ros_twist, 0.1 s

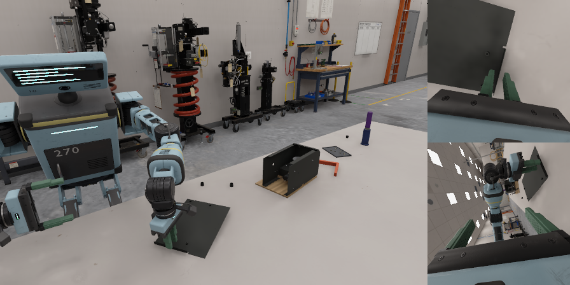R 574 -56 228, 1 100 0, -1 0 -100, 110. L 664 213 33, -7 8 -99, 64 -76 -10, 20. Base. Camera 1345 35 624, -84 42 -35, 46 88 -4

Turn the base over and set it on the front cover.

right_twist: {linear: {x: 0.000, y: 0.000, z: 0.000}, angular: {x: 0.00, y: 0.00, z: 0.00}}
right_gripper: {position: 0.110}
left_twist: {linear: {x: 0.000, y: 0.000, z: -0.022}, angular: {x: 0.00, y: 0.00, z: 0.00}}
left_gripper: {position: 0.020}
cmd_vel: {linear: {x: 0.000, y: 0.000}, angular: {z: 0.00}}
